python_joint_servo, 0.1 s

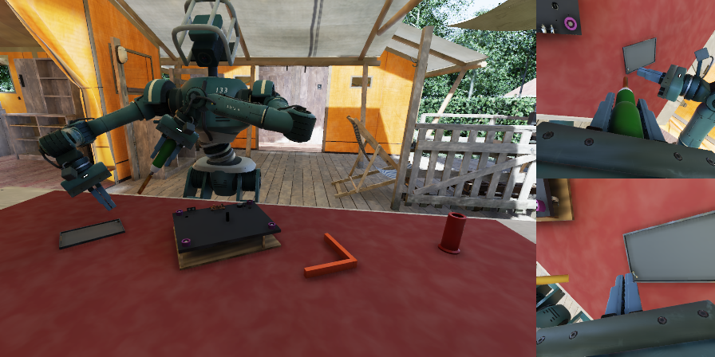R joints 55 49 -60 93 93 -87 -7, 447 -197 66, -17 41 -90, 66 -63 -41, 2. L joints 78 27 -76 120 72 -70 112, 382 -55 201, 19 -54 -82, 28 -77 58, 34. Torso joints 344. Base. Camera 1069 346 370, -95 -11 -30, -12 99 2
right.servo_j([0.965, 0.848, -1.050, 1.621, 1.628, -1.517, -0.117])
right.gripper.move(0.002)
left.servo_j([1.361, 0.466, -1.318, 2.096, 1.265, -1.220, 1.960])
left.gripper.move(0.034)
torso.move(0.344)
base.move(0.000, 0.000, 0.000)

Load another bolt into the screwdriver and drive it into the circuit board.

right.servo_j([0.942, 0.853, -1.031, 1.629, 1.676, -1.501, 0.229])
right.gripper.move(0.000)
left.servo_j([1.363, 0.466, -1.316, 2.096, 1.268, -1.221, 1.958])
left.gripper.move(0.000)
